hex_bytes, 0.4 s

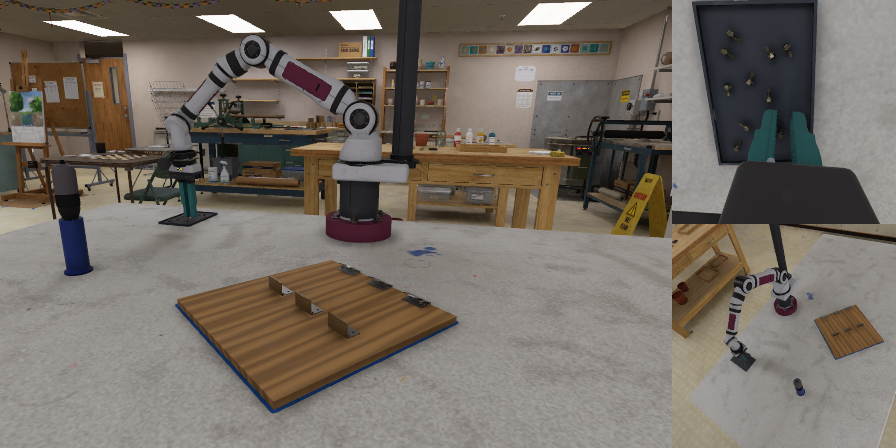R -405 268 1119, 2 100 6, 93 0 -37, 12. Camera 295, 0 26 97, 100 -2 0

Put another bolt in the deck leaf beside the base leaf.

7E37FF785800800800DB1
